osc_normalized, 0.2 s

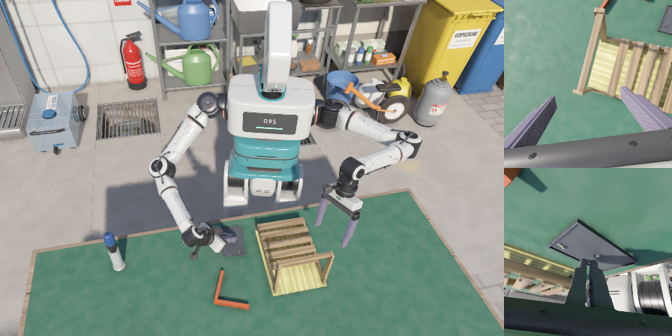R 371 -120 37, -49 52 -70, -72 -70 -2, 6. L 489 234 280, 29 -12 -95, -77 -62 -16, 116. Base. Camera 1306 -53 1395, -71 0 -71, -5 100 4

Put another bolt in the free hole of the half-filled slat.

[0.033, 0.042, 0.082, 0.097, -0.139, 0.129, 1.00, 0.000, 0.000, 0.000, 0.000, 0.000, 0.000, -0.81, 0.000, 0.000, 0.000]
